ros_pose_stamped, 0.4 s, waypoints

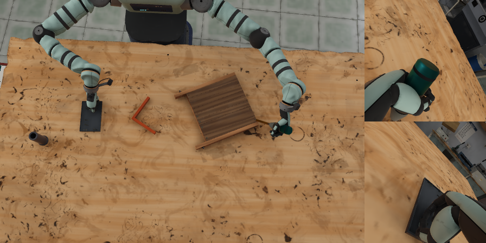R 606 -244 1, 0 0 -100, 98 -22 0, 0, tips 15 33 91, 16 44 92, 5 37 59. L 732 548 146, 67 -71 -20, -40 -58 71, 0, tips 12 -41 101, 19 -40 102, 4 -31 96. Base. Camera 1035 175 1466, -25 -1 -97, -5 100 1
right_pose: {position: {x: 0.6058, y: -0.2440, z: 0.0014}, orientation: {x: -0.780, y: -0.626, z: 0.001, w: 0.002}}
right_gripper: {position: 0.0000}
right_thumb: {thumb_x: 0.0150, thumb_y: 0.0333, thumb_z: 0.0905}
right_index: {index_x: 0.0158, index_y: 0.0443, index_z: 0.0916}
right_middle: {middle_x: 0.0055, middle_y: 0.0366, middle_z: 0.0585}
left_pose: {position: {x: 0.7320, y: 0.5482, z: 0.1460}, orientation: {x: 0.775, y: -0.001, z: 0.435, w: 0.458}}
left_gripper: {position: 0.0000}
left_thumb: {thumb_x: 0.0124, thumb_y: -0.0409, thumb_z: 0.1007}
left_index: {index_x: 0.0195, index_y: -0.0402, index_z: 0.1023}
left_middle: {middle_x: 0.0041, middle_y: -0.0311, middle_z: 0.0963}
base: {forward: 0.0000, left: 0.0000, turn_left: 0.000}

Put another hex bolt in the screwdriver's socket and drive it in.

right_pose: {position: {x: 0.6050, y: -0.2444, z: 0.0019}, orientation: {x: -0.780, y: -0.626, z: 0.000, w: 0.002}}
right_thumb: {thumb_x: 0.0153, thumb_y: 0.0345, thumb_z: 0.0900}
right_index: {index_x: 0.0153, index_y: 0.0432, index_z: 0.0914}
right_middle: {middle_x: 0.0054, middle_y: 0.0366, middle_z: 0.0591}
left_pose: {position: {x: 0.7158, y: 0.5279, z: 0.1618}, orientation: {x: 0.778, y: -0.063, z: 0.484, w: 0.395}}
left_thumb: {thumb_x: 0.0171, thumb_y: -0.0526, thumb_z: 0.0957}
left_index: {index_x: 0.0161, index_y: -0.0292, index_z: 0.0965}
left_middle: {middle_x: 0.0040, middle_y: -0.0280, middle_z: 0.0941}
